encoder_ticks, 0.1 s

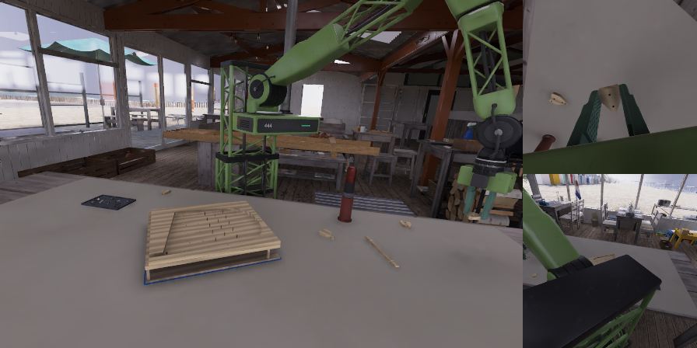R joints -17 58 102 0 19 -73, 834 234 97, 1 0 -100, 100 0 1, 31. Torso joints 816. Base. Camera 1089 -655 379, -82 51 -26, 52 85 5
1858,2713,3214,2050,2264,1214,31,816,0,0,2048

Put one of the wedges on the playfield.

1858,2713,3214,2050,2264,1213,1,816,9,10,2017
